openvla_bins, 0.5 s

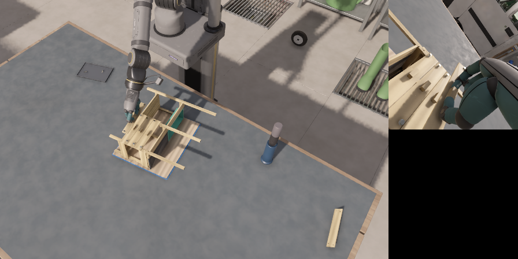R -218 -43 1229, -2 60 80, -38 74 -56, 6, tips 14 26 90, 15 52 91, 6 38 53. Base. Camera 1138, 1 -59 -81

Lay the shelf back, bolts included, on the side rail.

162 134 125 128 132 130 0 128 128 128 128 128 128 128 128 128 128 128 128
